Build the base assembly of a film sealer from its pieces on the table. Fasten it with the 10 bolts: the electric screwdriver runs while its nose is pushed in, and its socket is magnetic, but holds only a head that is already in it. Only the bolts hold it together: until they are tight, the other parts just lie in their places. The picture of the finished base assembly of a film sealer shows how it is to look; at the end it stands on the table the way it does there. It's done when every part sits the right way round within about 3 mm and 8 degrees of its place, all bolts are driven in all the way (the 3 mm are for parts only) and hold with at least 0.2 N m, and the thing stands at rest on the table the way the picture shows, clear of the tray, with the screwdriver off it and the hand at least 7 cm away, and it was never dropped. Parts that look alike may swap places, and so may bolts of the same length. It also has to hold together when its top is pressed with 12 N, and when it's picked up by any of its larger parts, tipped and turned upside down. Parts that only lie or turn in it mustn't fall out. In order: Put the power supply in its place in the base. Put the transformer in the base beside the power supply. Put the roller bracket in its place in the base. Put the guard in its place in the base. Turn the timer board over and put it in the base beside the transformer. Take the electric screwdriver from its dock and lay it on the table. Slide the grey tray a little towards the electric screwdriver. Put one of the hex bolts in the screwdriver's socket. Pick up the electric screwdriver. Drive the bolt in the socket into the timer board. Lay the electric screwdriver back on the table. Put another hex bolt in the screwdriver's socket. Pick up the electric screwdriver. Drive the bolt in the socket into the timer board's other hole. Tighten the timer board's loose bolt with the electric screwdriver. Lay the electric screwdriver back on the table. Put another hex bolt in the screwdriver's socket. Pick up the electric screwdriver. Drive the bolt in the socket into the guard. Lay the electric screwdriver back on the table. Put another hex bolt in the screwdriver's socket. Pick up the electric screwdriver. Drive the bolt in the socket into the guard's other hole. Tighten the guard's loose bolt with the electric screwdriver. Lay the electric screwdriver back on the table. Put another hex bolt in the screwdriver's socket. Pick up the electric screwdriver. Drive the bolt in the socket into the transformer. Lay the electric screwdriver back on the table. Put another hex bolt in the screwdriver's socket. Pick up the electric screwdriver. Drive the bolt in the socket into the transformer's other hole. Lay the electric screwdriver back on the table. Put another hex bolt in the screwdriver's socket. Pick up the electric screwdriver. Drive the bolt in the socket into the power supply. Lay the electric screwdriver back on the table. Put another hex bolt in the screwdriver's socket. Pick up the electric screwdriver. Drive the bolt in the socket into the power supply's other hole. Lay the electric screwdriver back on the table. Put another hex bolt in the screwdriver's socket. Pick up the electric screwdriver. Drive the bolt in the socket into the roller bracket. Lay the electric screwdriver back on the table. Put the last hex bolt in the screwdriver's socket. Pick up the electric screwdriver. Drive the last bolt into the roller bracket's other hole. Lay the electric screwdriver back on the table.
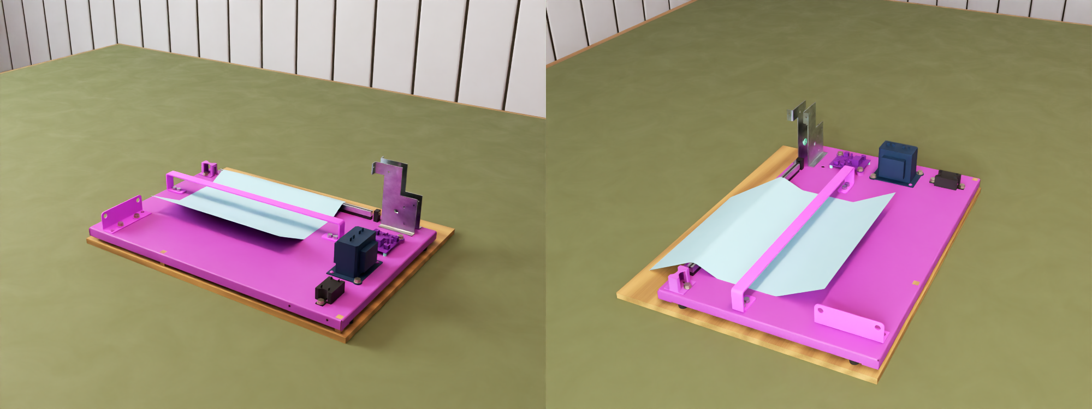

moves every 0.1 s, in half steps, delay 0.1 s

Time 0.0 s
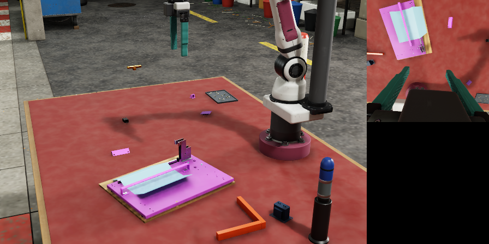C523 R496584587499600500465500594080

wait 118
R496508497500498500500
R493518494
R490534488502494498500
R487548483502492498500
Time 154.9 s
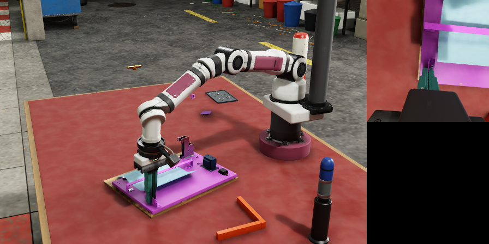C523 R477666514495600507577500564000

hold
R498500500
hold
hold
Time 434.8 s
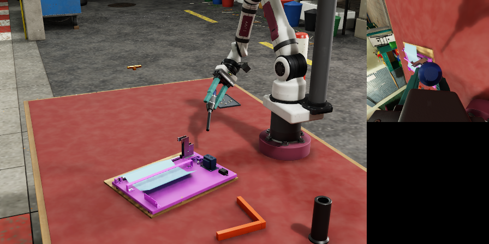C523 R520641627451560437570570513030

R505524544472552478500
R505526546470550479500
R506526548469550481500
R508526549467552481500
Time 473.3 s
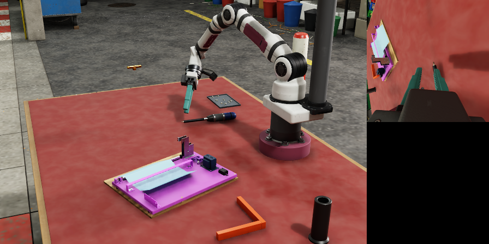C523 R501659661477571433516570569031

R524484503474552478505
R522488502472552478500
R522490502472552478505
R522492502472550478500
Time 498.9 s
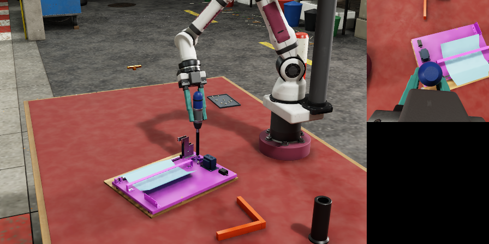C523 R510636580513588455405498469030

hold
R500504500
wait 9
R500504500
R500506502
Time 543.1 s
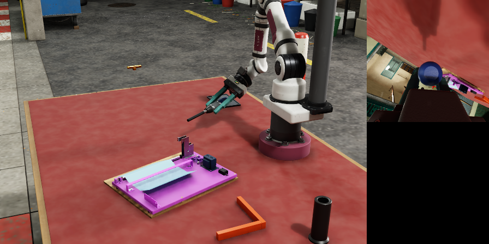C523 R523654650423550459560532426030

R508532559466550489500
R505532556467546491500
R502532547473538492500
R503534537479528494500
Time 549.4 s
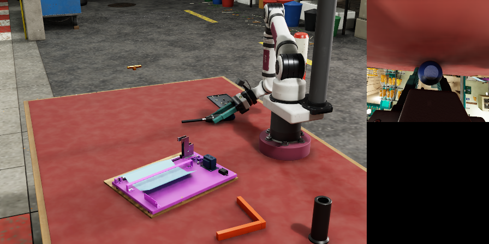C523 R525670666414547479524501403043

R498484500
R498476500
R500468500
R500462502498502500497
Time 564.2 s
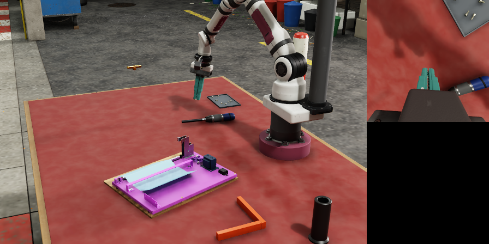C523 R509658688484599503596516476002

R476500468510436502500
R476500468510436502500
R476502467510438502500
R478504467510438502500
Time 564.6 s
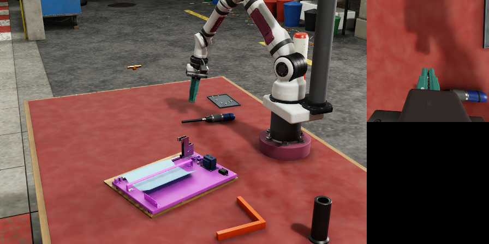C523 R504658681482598503596517523002

R476504468512436502500
R476504468512436502500
R476506468512438502500
R478506467512438502500
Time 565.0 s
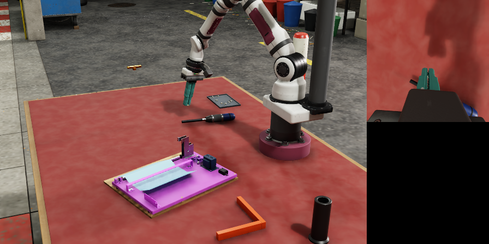C523 R499659675480598503575513565002

R477506465512438500500
R479506465514438501500
R481508465514438501500
R481508465514438503500
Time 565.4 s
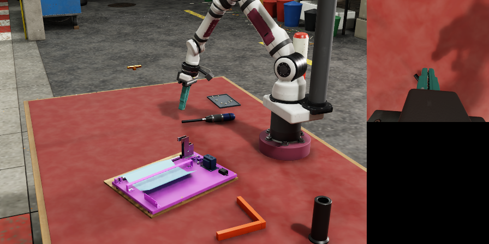C523 R495661667478597504538505592002

R481510465512438502500
R484514468512440500500
R485518472514446501500
R491520476512456502500
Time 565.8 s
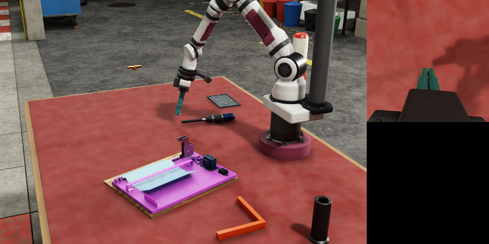C523 R491664661476597503495495600002

R494520480508466502500
R497520487504476501500
R499518494502486500500
R501514496502494500500
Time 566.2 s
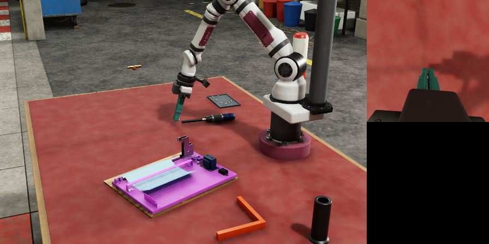C523 R490669658475597503476491597002

R502508498
hold
hold
hold
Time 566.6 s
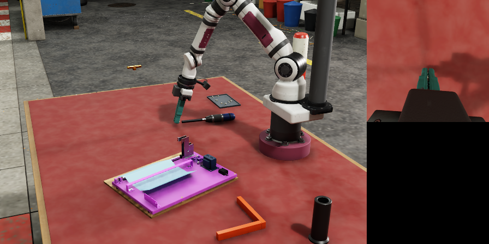C523 R491669658475597503476490597002

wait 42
R502502502
R505502503
R506502501
hold
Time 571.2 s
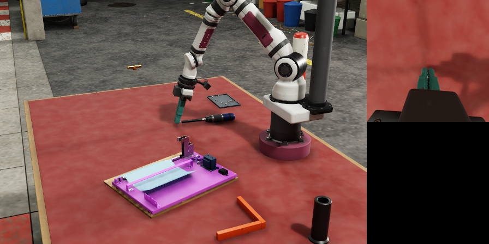C523 R491670658475597503476490597002

R502500500
R502500500
hold
hold
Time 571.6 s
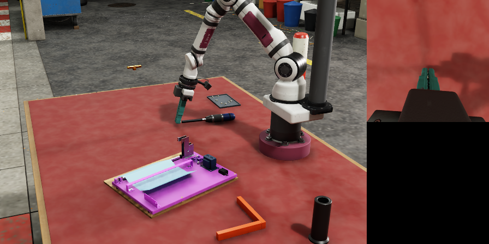C523 R492670658475597503476490597002

hold
hold
R500498500
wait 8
R502498498
R504498499
R506500501
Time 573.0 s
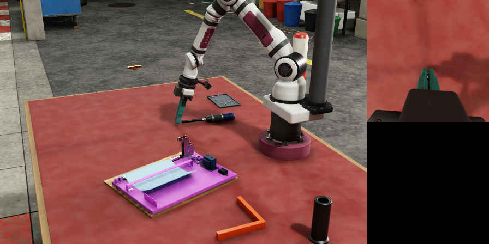C523 R492669658475597503476490597002

R505500503
hold
R502502500496500497500
R504502499487500495500
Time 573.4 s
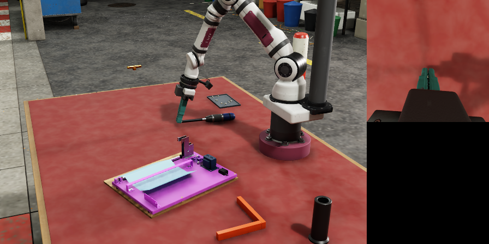C523 R493669658475597503476491597002

R504498501476500495500
R504498501471500494500
R502500500469500492500
R504500501469500492500
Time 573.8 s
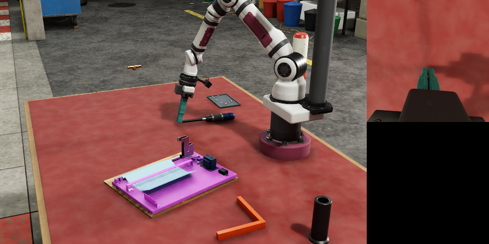C523 R494669658480597483476512596002

R504498503469500494500
R502498502469500494500
R502500500469502494500
R504500501471502494500
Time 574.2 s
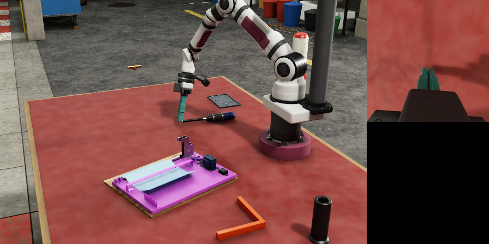C523 R494669658485592464477532592002

R504502501471500494500
R504502501469500494500
R502502500469500494500
R502500500471500492500
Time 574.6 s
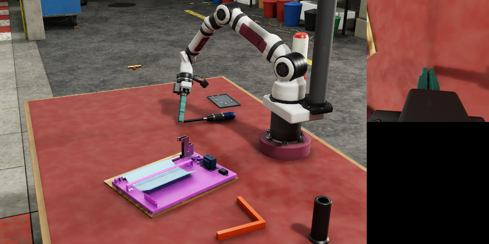C523 R495669658489582444479553582002

R502500500471500492500
R502500498469500494500
R502500498469500494500
R500502498469502494500
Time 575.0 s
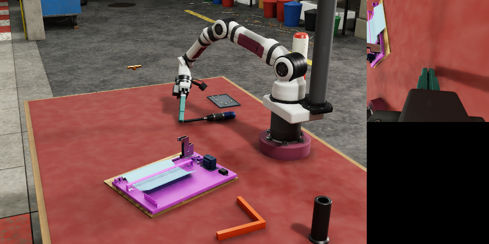C523 R495669658494566426483573566002

R502502500473502494500
R504502501482500496500
R504502501496500499500
R504502499512500502500
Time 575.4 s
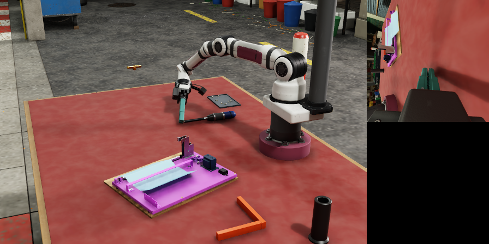C523 R496670658495556417485581556002

R502500498525500505500
R502498500531500506500
R502498502531500506500
R504500503527500506500
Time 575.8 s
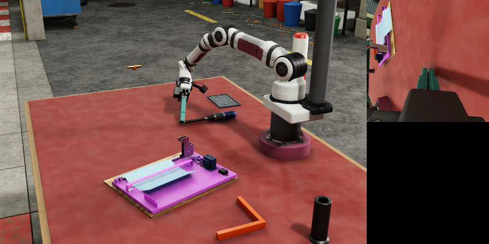C523 R496670658492569428482570570002

R502500500522498504500
R500500500512498502500
R498500500
R494500499
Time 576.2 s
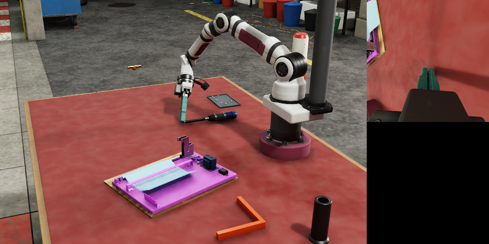C523 R496670659490578438480559578002

hold
R496498499
hold
R498500500
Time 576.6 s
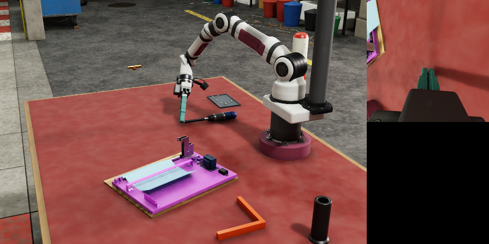C523 R496670658490578438480560578002

hold
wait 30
R500500500500500500514
R500500500500500500508
hold
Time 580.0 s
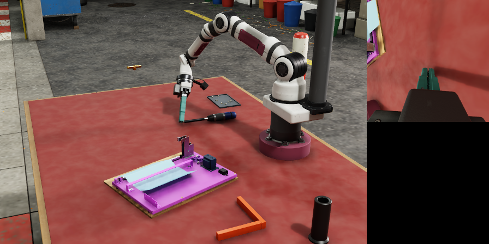C523 R496670658490578438480560578005

hold
hold
hold
hold
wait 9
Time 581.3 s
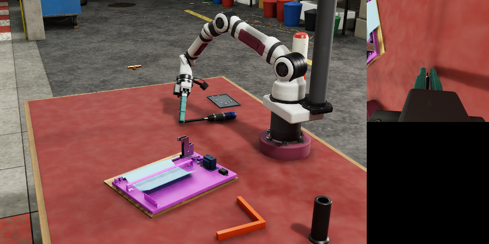C523 R495670658490578438480560578010

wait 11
R500498500
R500496502
R499492506
R502486511
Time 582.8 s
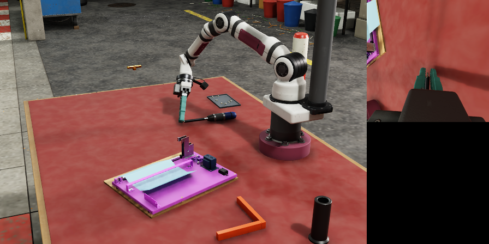C523 R495669659490578438480560578010

R504480511498504498505
R508472512495510495500
R510464512489516492507
R512456509484524489500
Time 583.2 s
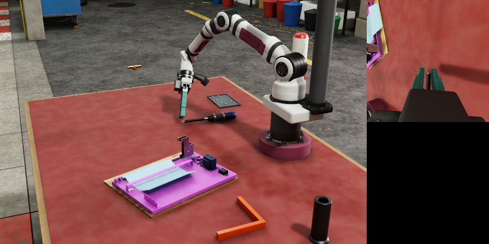C523 R497664661489576436485562577020

R517456508477532483505
R520460504472538478500
R522464502468544475505
R524468501468546475500
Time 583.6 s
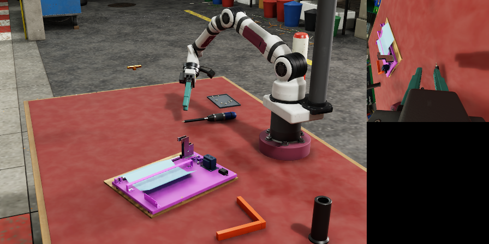C523 R500655663482567428512574566030

R524474501468546475505
R524480501466546475500
R524484503466548475505
R524486505466548475500
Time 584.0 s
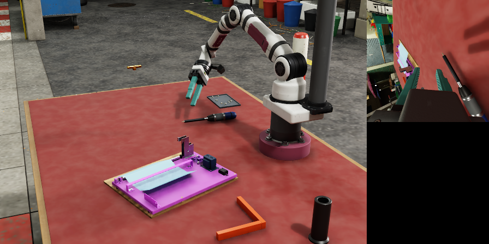C523 R505650663466554423545581537040

R524488505466546475504
R524492503468546475500
R524494505468546475500
R523498507468546475500
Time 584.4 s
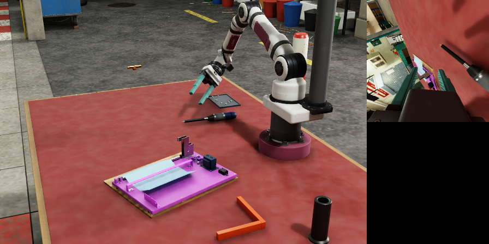C523 R510648664448544427566575497044

R525502507466546475500
R527508508466546475500
R527512508469546473505
R527516506469546473500
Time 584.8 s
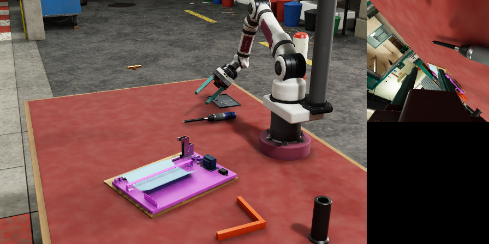C523 R516648666431538438570556456044

R527518506468546475500
R525522505468546475500
R524526505469544473497
R524532503471544474500
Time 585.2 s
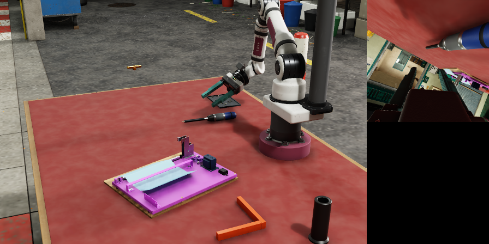C523 R522653667419540457554526420049

R524534503472540476500
R522532504477534481500
R515526505483526484500
R509518504488518489500
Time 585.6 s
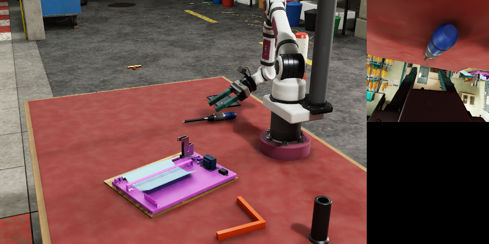C523 R526660668415545472534504406046

R506510501493510494500
R504506501
R502502500500500498500
hold
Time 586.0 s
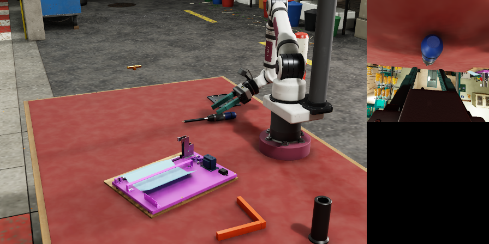C523 R527662668415546474529500404046

hold
hold
hold
hold
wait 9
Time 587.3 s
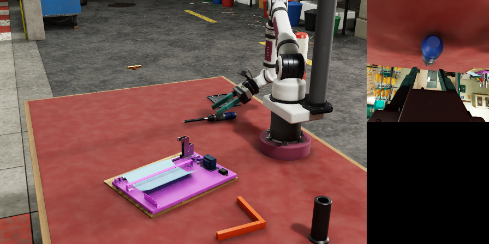C523 R527662668416547474530501405046

hold
hold
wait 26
R498502500
R498506500
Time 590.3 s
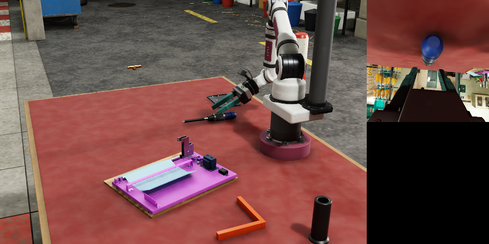C523 R527662668416547474530501405046

R498512500
R498516500
R498522500
R498528500500500500503
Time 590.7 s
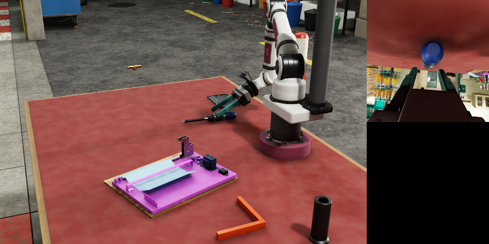C523 R527665668416547474530501405046

R500528500
R500522502500500500496
R500516502
R500510500
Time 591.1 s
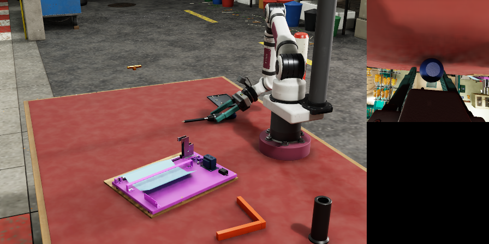C523 R526670668415546474530500405047

R500506500
hold
hold
R502500500500500498460
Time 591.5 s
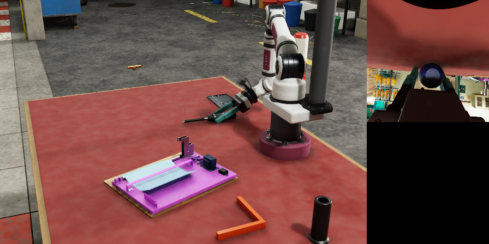C523 R526671668415547474530500405042

R502500500500500500460
R500500502500500500470
hold
hold
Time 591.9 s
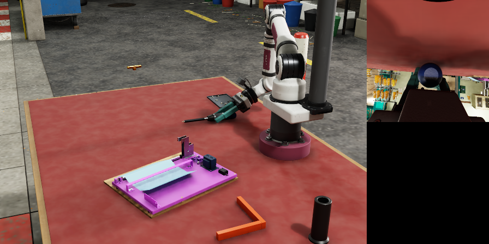C523 R527671668416547474530500405030

hold
hold
hold
hold
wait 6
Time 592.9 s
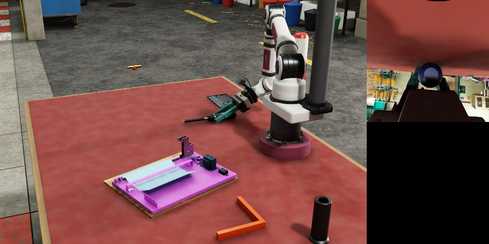C523 R526671668416547474530500405030

hold
hold
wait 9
R500496500
R500490500
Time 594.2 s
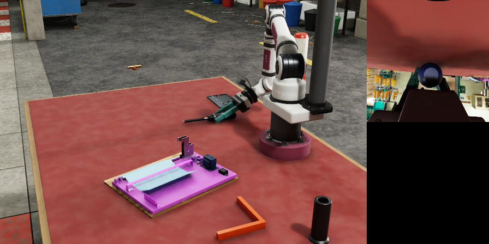C523 R526671668416547474530500405030

R498480498
R497472495502496500500
R488464487506488499500
R479460481510480500500
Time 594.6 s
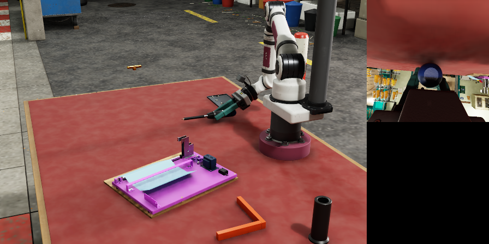C523 R526666668417548473532501405030

R467456471515470499500
R459454461519460498500
R450456455523452499500
R445462452524448501500
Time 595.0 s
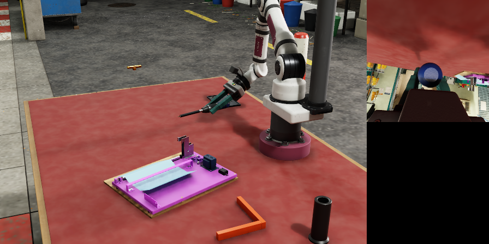C523 R518657661426554460554512417030

R441466447526444501500
R440466443528444502500
R439464440530444504500
R441462441529446506500
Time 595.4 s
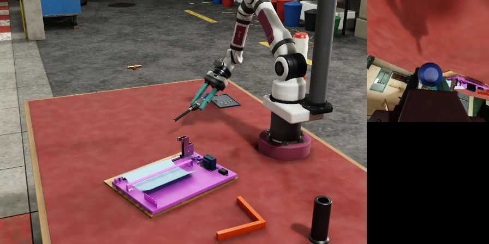C523 R506650649446565446582525449030

R443464439527446508500
R445466438527444508500
R445468431529444510500
R440466426528446512500
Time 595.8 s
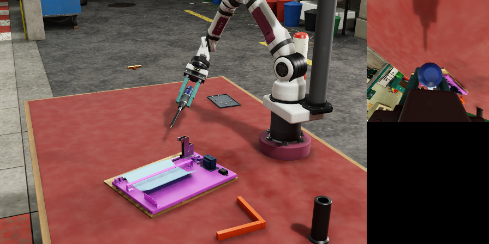C523 R494643635467575443593535493030

R438468422526446513500
R441470420526446513500
R443474421525446515500
R445476419527446518500
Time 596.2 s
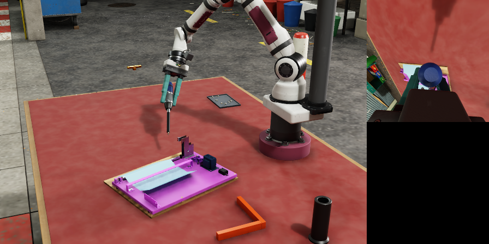C523 R480636616484586451582539542030

R448480418525446519500
R450482414524446521500
R451484412524446523500
R453486413522446523500
